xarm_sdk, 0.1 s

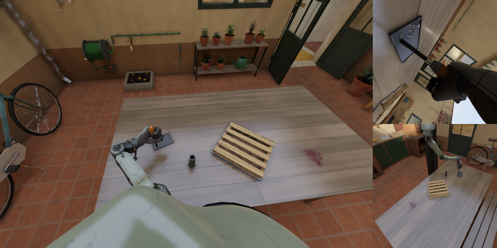R 296 513 154, 78 -62 -5, 62 78 -4, 0, tips 44 76 123, 27 50 77, 7 48 77, -13 45 71. Base. Head 50 50. Camera 80 60 845, 41 49 -77, 76 -64 0
arm.set_servo_cartesian([295.9, 513.4, 154.2, -140.9, 86.0, -179.3])
arm.set_gripper_position(0)
arm.move_thumb(43.8, 75.9, 122.7)
arm.move_index(27.1, 49.6, 77.4)
arm.move_middle(7.0, 48.4, 77.3)
arm.move_ring(-13.4, 45.2, 70.7)
base.move(0.0, 0.0, 0.0)
head.move(49.9, 50.0)

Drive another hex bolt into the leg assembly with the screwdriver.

arm.set_servo_cartesian([297.7, 515.8, 154.1, -140.8, 86.0, -176.7])
arm.move_thumb(42.8, 77.7, 121.5)
arm.move_index(27.7, 56.4, 71.3)
arm.move_middle(6.7, 53.5, 73.4)
arm.move_ring(-13.5, 46.3, 68.7)
head.move(49.7, 50.0)
